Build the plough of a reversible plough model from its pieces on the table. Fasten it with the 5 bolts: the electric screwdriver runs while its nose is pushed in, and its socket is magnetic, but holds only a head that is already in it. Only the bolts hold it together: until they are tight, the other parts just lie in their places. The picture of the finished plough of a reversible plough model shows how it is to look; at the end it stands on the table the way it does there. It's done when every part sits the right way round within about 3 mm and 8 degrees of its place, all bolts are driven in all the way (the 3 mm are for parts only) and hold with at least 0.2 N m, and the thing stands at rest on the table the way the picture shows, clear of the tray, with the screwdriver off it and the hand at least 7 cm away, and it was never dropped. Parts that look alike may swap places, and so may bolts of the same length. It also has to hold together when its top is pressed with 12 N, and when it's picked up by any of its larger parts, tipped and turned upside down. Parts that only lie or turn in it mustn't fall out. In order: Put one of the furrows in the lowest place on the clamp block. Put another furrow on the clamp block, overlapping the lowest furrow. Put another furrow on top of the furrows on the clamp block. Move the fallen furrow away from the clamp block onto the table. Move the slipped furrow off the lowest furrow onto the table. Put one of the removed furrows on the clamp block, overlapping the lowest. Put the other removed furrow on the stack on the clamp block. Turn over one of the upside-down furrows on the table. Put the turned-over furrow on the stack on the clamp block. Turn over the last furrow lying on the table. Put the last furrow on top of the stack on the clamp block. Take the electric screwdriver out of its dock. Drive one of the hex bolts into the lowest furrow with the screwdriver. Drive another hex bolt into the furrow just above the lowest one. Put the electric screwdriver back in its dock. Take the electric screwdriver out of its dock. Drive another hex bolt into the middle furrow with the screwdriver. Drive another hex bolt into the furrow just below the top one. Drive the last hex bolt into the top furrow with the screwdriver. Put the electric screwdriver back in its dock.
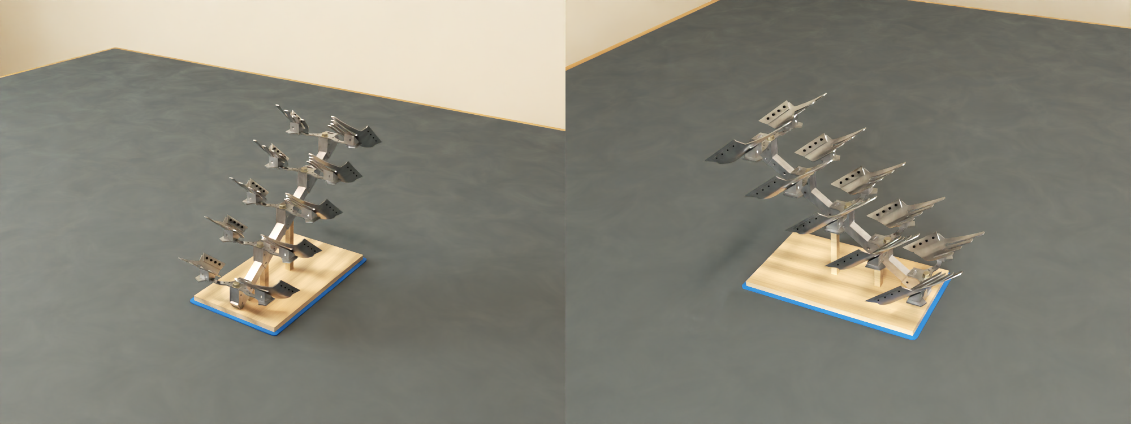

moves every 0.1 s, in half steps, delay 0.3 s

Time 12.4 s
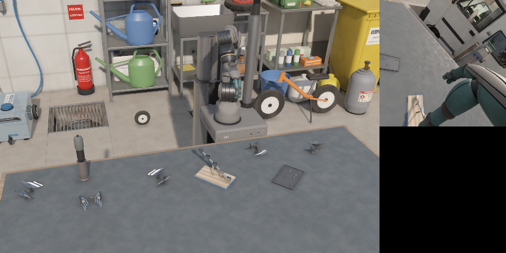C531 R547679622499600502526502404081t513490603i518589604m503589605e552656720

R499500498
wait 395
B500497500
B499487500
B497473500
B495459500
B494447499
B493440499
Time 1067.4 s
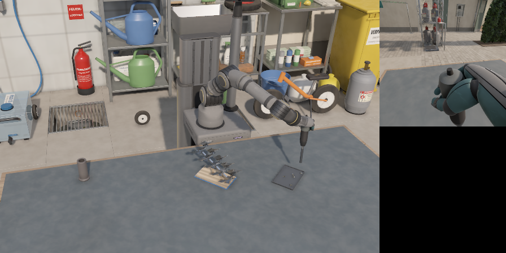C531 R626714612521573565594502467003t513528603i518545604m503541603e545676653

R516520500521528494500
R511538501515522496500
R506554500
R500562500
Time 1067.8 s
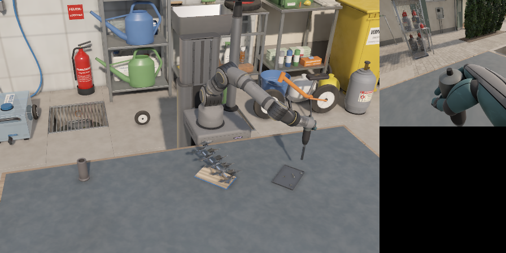C531 R630713612537561570586505449003t513528603i517545604m503541603e543673655

R498554499
R498540501500502500500
R498522501
hold
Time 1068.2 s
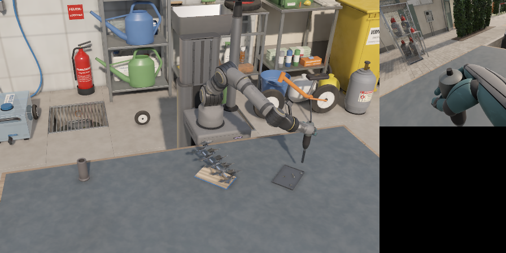C531 R632720612545556570581507442002t513528603i517545604m503541603e542673655

R498500499499500502500
hold
hold
hold
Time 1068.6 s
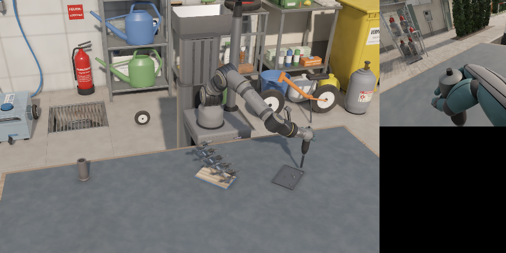C531 R632725612546555570581507441002t513528603i517545604m503541603e542674653

hold
R498498501
hold
hold
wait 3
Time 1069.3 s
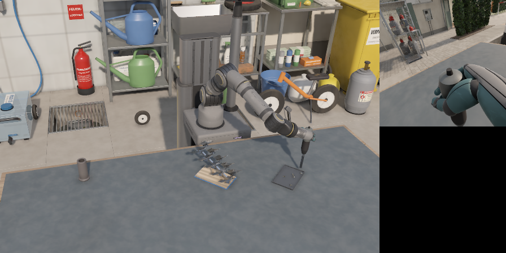C531 R632726612545556570581508441002t513528603i517545604m503541603e542674654

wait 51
R496498495t500503500
R495498489
R492502479
R491504474
R491506467
R490506465
R491504467
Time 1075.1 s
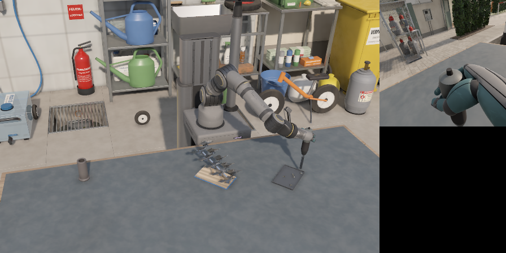C531 R631726610545556570581508441003t512527604i517545604m503541603e542675653

R493502473
hold
hold
hold
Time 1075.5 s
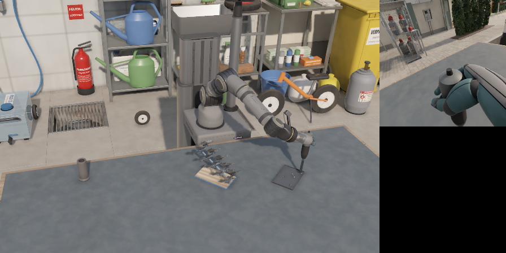C531 R630727605545556570581508442003t512527604i517545604m503541603e543678650

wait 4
Rt501504499
R499500498
R499504498
R499508498
R498510501
R498510501
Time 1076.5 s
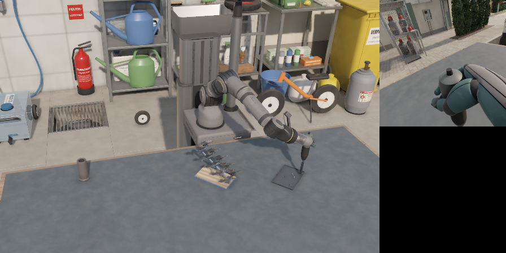C531 R630727604545556570581508441003t513528603i517545604m503541603e543680649

R500510500
R500508500
R499508498
R498496501
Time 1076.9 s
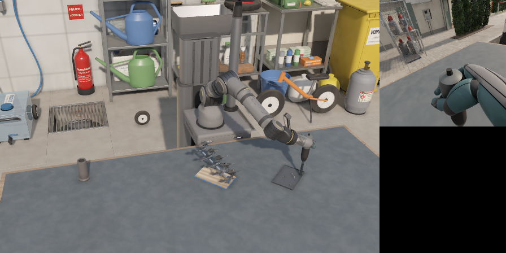C531 R630729604545556570581508441003t513528603i517545604m503541603e543680648

hold
hold
hold
hold
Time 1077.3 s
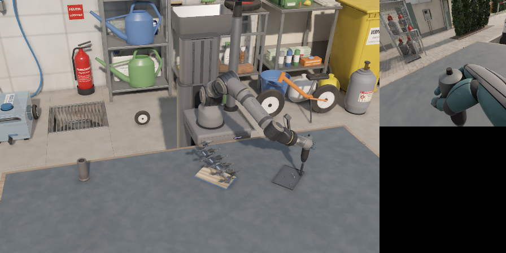C531 R630730604545556569581508441002t513528603i517545604m503541603e544681648

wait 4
R501494502
R501494504
R504494507
R502496508
R501496510
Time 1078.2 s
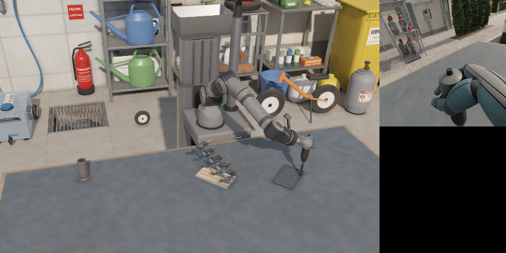C531 R630730604545556570581508441002t513528603i517545604m503541603e544681648

R499498511
R498498509
hold
hold
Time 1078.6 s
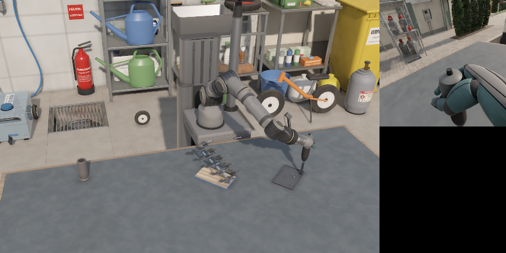C531 R631729605545556570581508441002t513528603i517545604m503541603e544680649

R498496499
R499492496
R500486500
R502480508
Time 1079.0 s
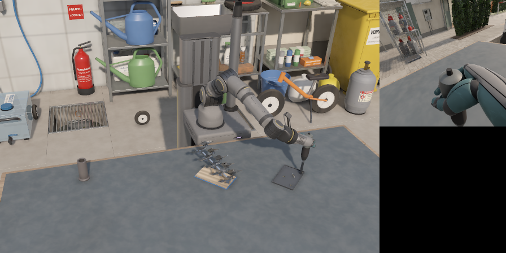C531 R631729606545556570581508441002t513528603i517545604m503541603e543679649

R506478521
R509480533
R510484535498500501500
R508488529
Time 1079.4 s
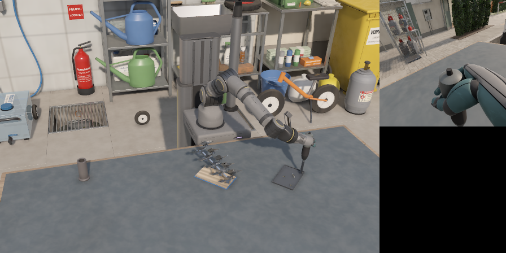C531 R631728606545556570581508441002t513528603i517545604m503541603e543679650

hold
hold
R499496502
hold
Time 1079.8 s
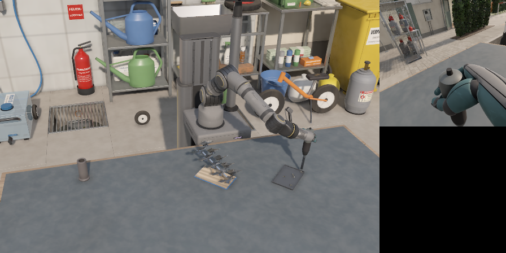C531 R633726611545556569581508441002t513528603i517545604m503541603e543675653

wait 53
R498490499
R498480499
R496462499
R494444502498498499500
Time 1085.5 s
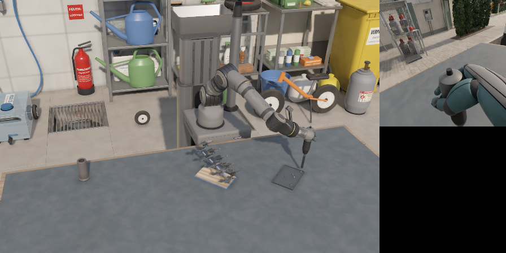C531 R633725612545557569581508441002t513528603i517545604m503541603e543675653

R492434500494494500500
R490434501490488501500
R485448500484482502500
R481466499480474503500
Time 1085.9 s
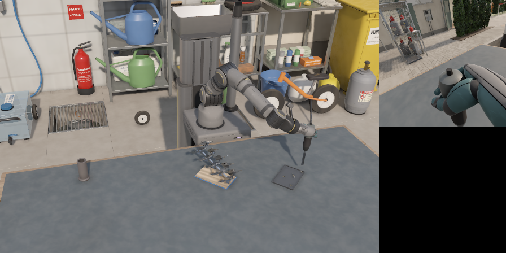C531 R633720612545557569581507442002t513528603i517545604m503541603e543673654

R477486498476470503500
R475498499472466504500
R473506499470464504500
R473508501470462504500
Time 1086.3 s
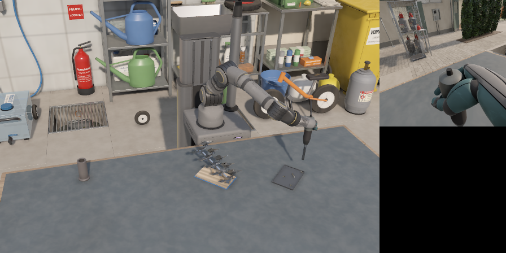C531 R630713612537563568586504450002t513528603i517545604m503541603e543672656

R471510502470462504500
R471512502470462504500
R471514502470462504500
R471516502470462504500
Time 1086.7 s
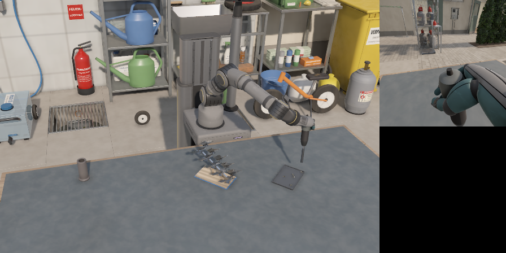C531 R626714612523574563594499467002t513528603i517545604m503541603e544675654

R471516502470464504500
R469518502470464504500
R469516502468464505500
R470516504468462505500
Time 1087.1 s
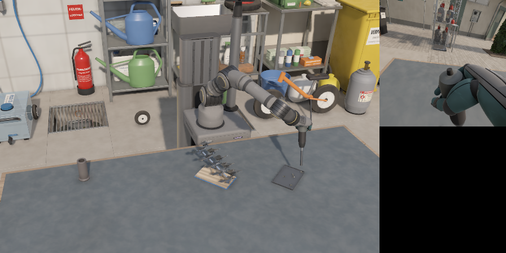C531 R621717612509584554599497488003t513528603i517545604m503541603e545676652

R470518504468462505500
R470520504470462504500
R470522504470462504500
R470522504470464504500
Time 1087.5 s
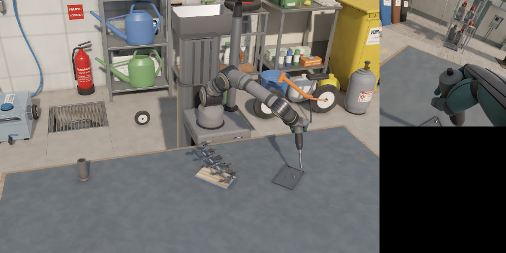C531 R616721612498592540600499508003t513528603i517545604m503541603e545676652

R470522504470464504500t499504499
R470522504470464504500
R470522504468462505500
R470524504468462505500
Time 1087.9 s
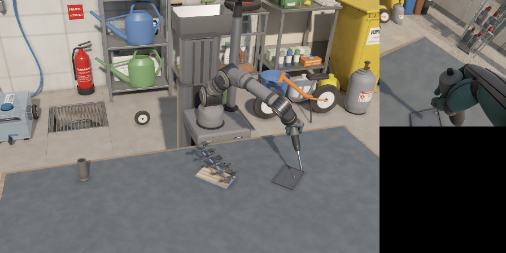C531 R611725612489597523596504528003t513528603i517545604m503541603e545675654

R470524504468462505500
R468526505470464504500
R468526505470464504500
R468524505470464504500
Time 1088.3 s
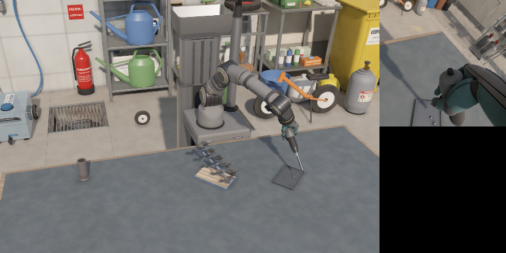C531 R606729612484599504588513546003t513528603i517545604m503541603e544672657

R468524505470462504500
R469524507470462504500
R469524507470462504500
R467522507470464504500
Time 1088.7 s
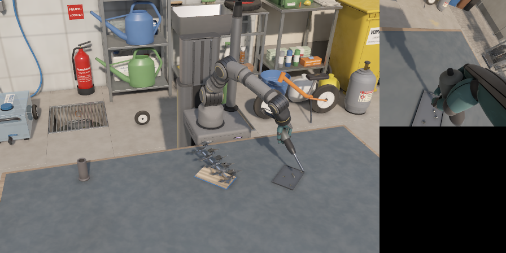C531 R601734612483597484577523559003t513528603i517545604m503541603e542669660

R466520505470464504500
R466518505470464504500
R466518505470462504500
R466518505469462502500
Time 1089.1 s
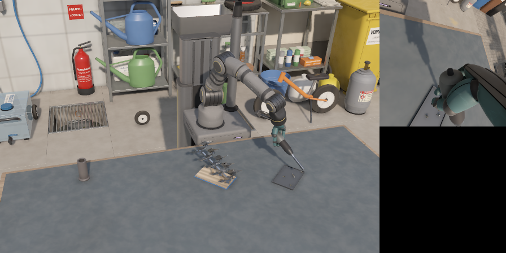C531 R596738612486593465563535569003t513528603i517545604m503541603e540665665

R466522505469464502500
R470526504472468504500
R474536503478472502500t500504499
R480546501484478502500
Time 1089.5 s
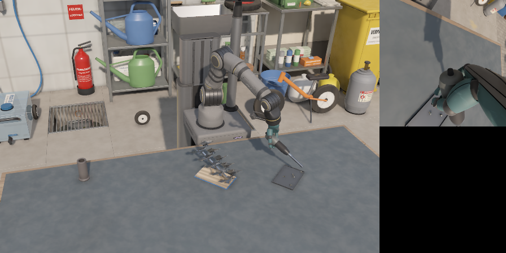C531 R592741612493585448547548574003t513528603i517545604m503541603e538662671

R487556499490486501500
R494560502494492500500
R498552501
R499538502
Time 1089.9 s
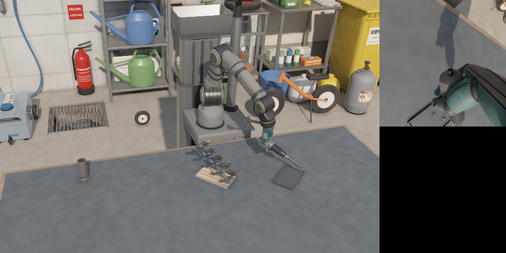C531 R588747612500578438535558573003t513528603i517545604m503542603e536660675

R498522501
R498510501500500500500
hold
hold
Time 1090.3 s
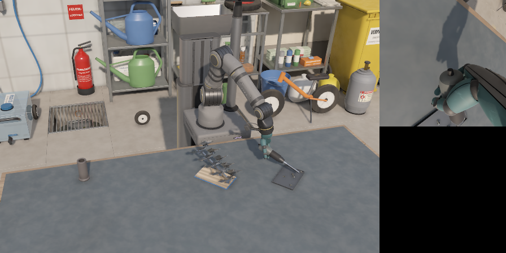C531 R588755612502577436534559573003t513528603i517545604m503542603e537661672

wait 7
Rt501503499
hold
hold
hold
Rt500503500
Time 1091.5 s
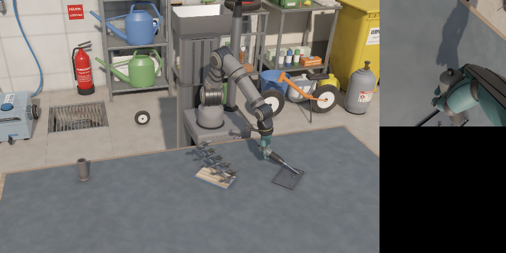C531 R588756612501577436534560573003t513528603i517545604m503542603e537661672

hold
hold
Rt500504499
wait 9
Rt499503499
hold
hold
hold
hold
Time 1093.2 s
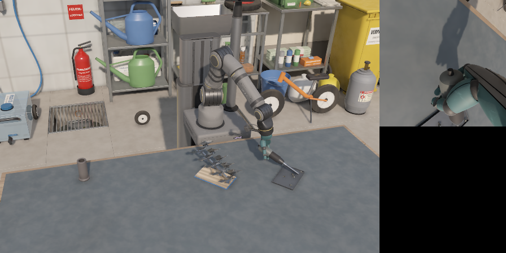C531 R588756612501577436534560573003t513528603i517545604m503542603e537661672

hold
hold
hold
hold
hold
Rt500503500
hold
hold
Rt501504499
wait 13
Rt500504499
hold
hold
hold
hold
hold
hold
hold
hold
hold
hold
hold
hold
Rt499503499
hold
hold
hold
Rt500503500
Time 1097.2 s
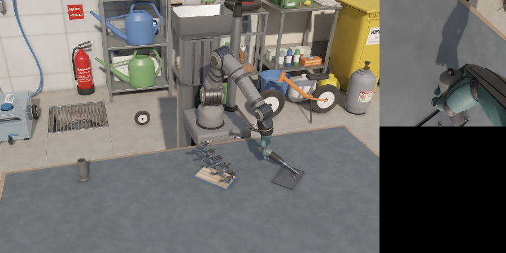C531 R588756612501577436534560573003t513528603i517545604m503542603e537661672

hold
hold
Rt501504499
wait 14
R501498504499500498500
R503498510
R505500519
R507504527499500496500
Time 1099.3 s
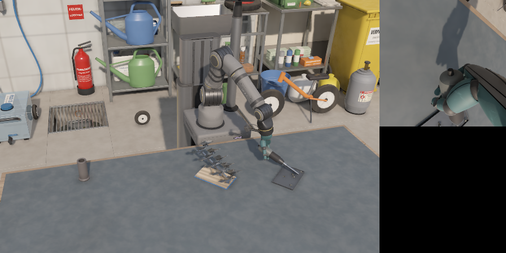C531 R588756612501577436534560573003t513528603i517545604m503542603e537661672

R509506531
R511506532499502496500
R511506532
R513506532499502496500
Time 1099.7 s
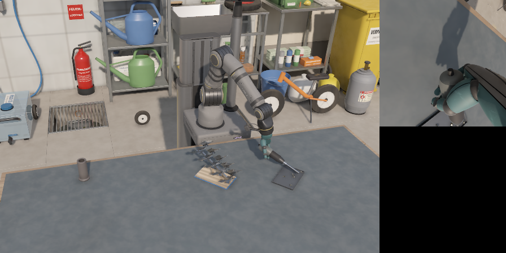C531 R588757614502577436534560573003t513528603i517545604m503542603e537661673

R509510525
R507512517
R503514510
R501510504
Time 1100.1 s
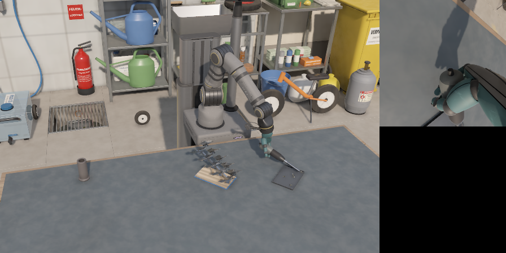C531 R590758619502576436535560572003t513528603i517545604m503542603e537660675

R498506501
hold
hold
hold
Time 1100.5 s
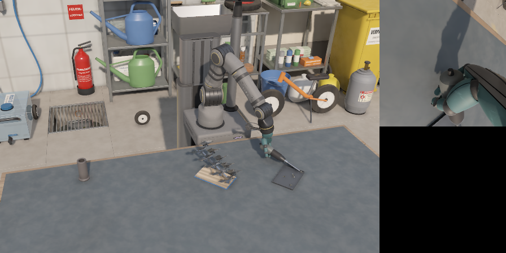C531 R591760621503576435536560572003t513528603i517545604m503542603e538660675

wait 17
R500500500
hold
R501502502
hold
hold
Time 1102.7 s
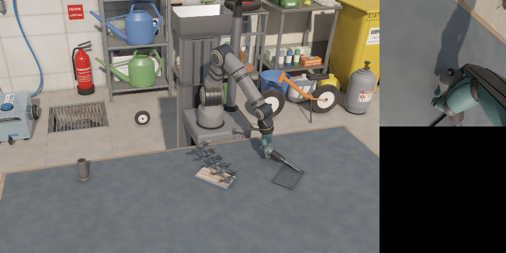C531 R591761621503576435536560572003t513528603i517545604m503542603e538660675

R498498501
hold
hold
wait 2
Rt499504499
